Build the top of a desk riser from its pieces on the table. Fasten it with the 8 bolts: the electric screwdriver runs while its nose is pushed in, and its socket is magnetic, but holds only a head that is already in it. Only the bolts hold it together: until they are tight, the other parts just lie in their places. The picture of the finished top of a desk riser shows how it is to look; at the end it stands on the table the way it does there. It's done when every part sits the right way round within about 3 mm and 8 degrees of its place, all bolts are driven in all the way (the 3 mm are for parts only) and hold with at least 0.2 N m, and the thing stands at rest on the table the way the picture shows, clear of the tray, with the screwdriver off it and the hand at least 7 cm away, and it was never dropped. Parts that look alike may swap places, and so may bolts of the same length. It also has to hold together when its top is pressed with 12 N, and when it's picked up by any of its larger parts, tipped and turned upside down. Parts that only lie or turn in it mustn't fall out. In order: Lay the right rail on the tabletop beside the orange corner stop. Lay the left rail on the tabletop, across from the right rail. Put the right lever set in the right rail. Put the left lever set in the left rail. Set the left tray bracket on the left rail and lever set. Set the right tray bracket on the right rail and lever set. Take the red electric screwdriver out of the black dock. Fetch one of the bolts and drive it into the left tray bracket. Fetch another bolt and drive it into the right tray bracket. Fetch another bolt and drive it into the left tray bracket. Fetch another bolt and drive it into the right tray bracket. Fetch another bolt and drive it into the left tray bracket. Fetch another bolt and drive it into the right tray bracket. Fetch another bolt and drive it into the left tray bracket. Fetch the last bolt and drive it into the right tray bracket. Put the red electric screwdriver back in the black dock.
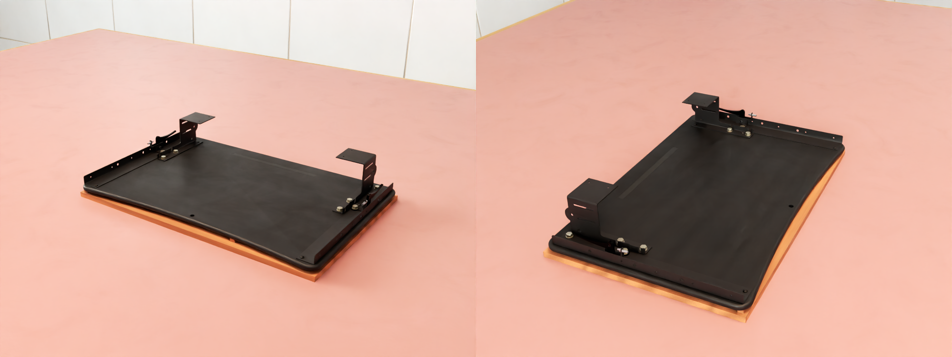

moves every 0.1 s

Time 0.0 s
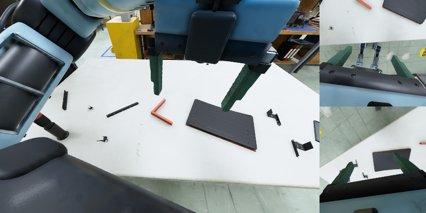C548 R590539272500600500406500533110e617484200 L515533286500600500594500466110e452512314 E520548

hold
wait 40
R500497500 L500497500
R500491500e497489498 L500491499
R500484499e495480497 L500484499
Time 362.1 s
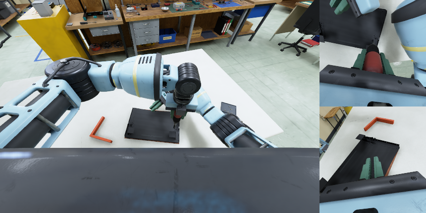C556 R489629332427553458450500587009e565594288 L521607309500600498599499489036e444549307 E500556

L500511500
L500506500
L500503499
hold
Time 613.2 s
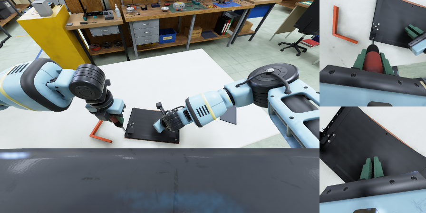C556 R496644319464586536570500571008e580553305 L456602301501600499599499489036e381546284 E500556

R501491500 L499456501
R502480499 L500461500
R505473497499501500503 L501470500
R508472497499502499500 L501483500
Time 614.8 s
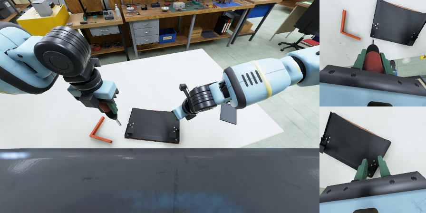C556 R522617317477593528583504555029e602525297 L455582302500600499599499489036e381538285 E500556

R522488500496505498503
R522488500496504498500
R523489500496504498504
R522490500496505497500e518499487
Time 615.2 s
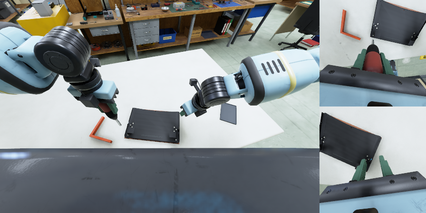C556 R533611317482596523587505548036e610521291 L455582302500600499599499489036e381538285 E500556

R521489500496505497500e520506487
R522489500496505498500
R523492498496505498506
R522487500497505498500
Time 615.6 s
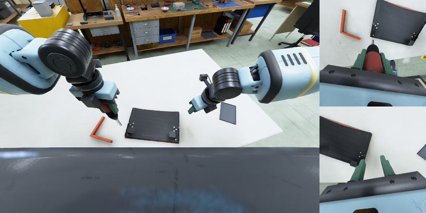C556 R543607318487597519591504541042e618522285 L455583302500600499599499489036e381538285 E500556

R522489500496505498503
R522489500496505498500
R522488500496505498503
R522488499496505498500
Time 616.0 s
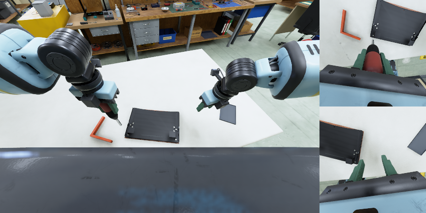C556 R553602318491599514594504534048e624521279 L455583302500600499599499489036e381538285 E500556

R522488499497505498503
R522488500497505498500
R522487500496505498503
R522488499496505498500
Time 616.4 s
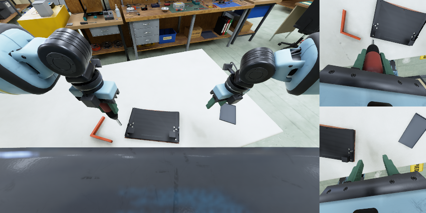C556 R563596318494599509596503526054e629520273 L455583302500600499599499489036e381538285 E500556

R521489499496505498503
R521489499496505497500
R522488499496505497500
R520489499497504498500
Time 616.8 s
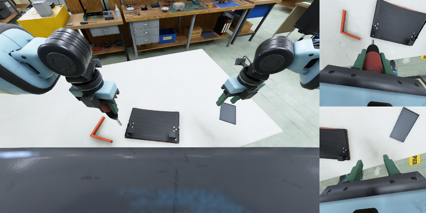C556 R571592317498600504598501520057e632520268 L455583302500600499599499489036e381538285 E500556

R517492500497504499503
R512494500497503499500
R508495500
hold
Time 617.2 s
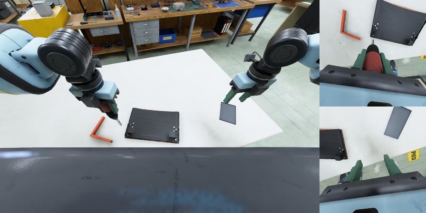C556 R578588317500600500599500515060e634520265 L455583302500600499599500489036e381538285 E500556

hold
R500500500
hold
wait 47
B498502500
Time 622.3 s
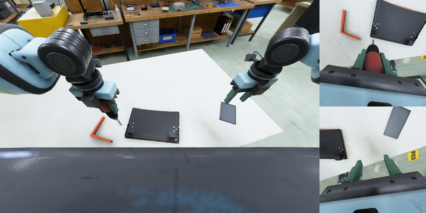C556 R578588317500600500599500515060e634520265 L455583302500600499599500489036e381538285 E500556

B496505500
B494509500
B491512500
B489515500
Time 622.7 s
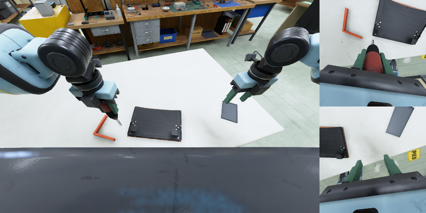C556 R578588317500600500599500515060e635520265 L455583302500600499599500489036e382538285 E500556

R500500499 B487517500
B485520500
B482522500
B480525500
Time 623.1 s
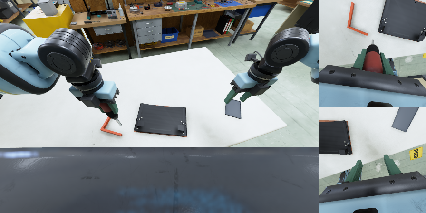C556 R578588317500600500599500515060e635520266 L455583302500600499599500489036e382538286 E500556

B479527500
B478529500
B476531500
B475533500
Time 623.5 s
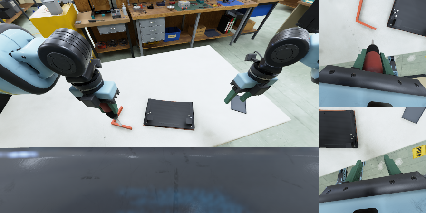C556 R578588317500600500599500515060e636520266 L455583302500600499599500489036e383538286 E500556

B474535499
B473536499
B472536500
B471537500
